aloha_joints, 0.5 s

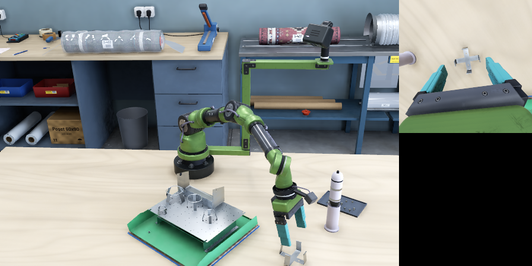R joints -45 60 -31 47 14 78 118, 513 369 94, 13 21 -97, 86 -51 0, 91. Camera 1553 246 907, -90 -13 -42, -12 99 -4
[-0.793, 1.056, -0.535, 0.824, 0.249, 1.368, 2.065, 0.97]

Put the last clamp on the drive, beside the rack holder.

[-0.796, 1.064, -0.531, 0.835, 0.263, 1.336, 2.071, 0.97]
